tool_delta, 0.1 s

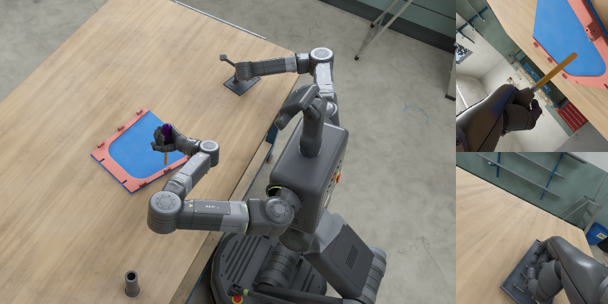R 234 1621 1578, -20 97 14, 46 -3 89, 0, tips 17 36 106, 19 58 108, 6 44 74, -10 40 66, -21 39 60. L -102 1432 1062, -98 10 -17, 15 -18 -97, 0, tips 35 -62 103, 20 -36 71, 6 -34 71, -9 -30 67, -21 -28 66. Base. Camera 1631, 10 80 59, 99 -12 0

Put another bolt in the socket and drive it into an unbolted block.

R499500505t500500500i500500500m500500500r500500500l500500500 L500500500500501500500t499498499i502492485m500490485r499487483l500489482 B500500500
